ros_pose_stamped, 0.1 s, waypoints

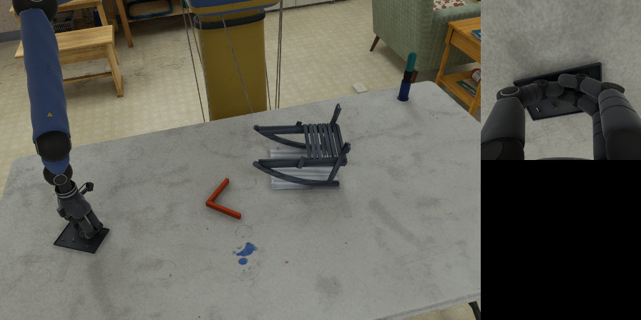R 792 -678 3, 1 -1 -100, 70 72 0, 0, tips 0 -7 156, 15 5 158, -15 5 158. Base. Camera 1745 -294 1038, -74 11 -66, 21 98 -7
pose: {position: {x: 0.7916, y: -0.6777, z: 0.0031}, orientation: {x: 0.377, y: 0.926, z: -0.001, w: 0.007}}
gripper: {position: 0.0000}
thumb: {thumb_x: 0.0000, thumb_y: -0.0068, thumb_z: 0.1562}
index: {index_x: 0.0152, index_y: 0.0046, index_z: 0.1578}
middle: {middle_x: -0.0152, middle_y: 0.0053, middle_z: 0.1581}
base: {forward: 0.0000, left: 0.0000, turn_left: 0.000}

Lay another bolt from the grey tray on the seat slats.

pose: {position: {x: 0.7912, y: -0.6796, z: 0.0091}, orientation: {x: 0.377, y: 0.926, z: -0.003, w: 0.002}}
thumb: {thumb_x: 0.0000, thumb_y: -0.0047, thumb_z: 0.1550}
index: {index_x: 0.0152, index_y: 0.0047, index_z: 0.1582}
middle: {middle_x: -0.0152, middle_y: 0.0023, middle_z: 0.1571}
base: {forward: 0.0000, left: 0.0001, turn_left: 0.000}
